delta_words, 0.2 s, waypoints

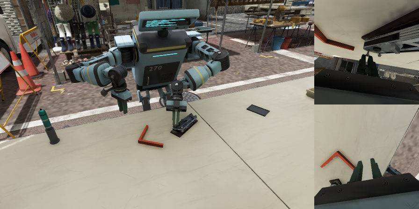R -196 521 798, -1 100 0, -75 -1 66, 24. L 82 586 759, -10 62 -78, 99 1 -11, 8. Base. Camera 1413, -2 52 85, 100 3 0

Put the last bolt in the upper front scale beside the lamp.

R right 1 tipright 1 L right 2 down 1 away 8 tipnear 18 tipleft 2 close 8 B500500500
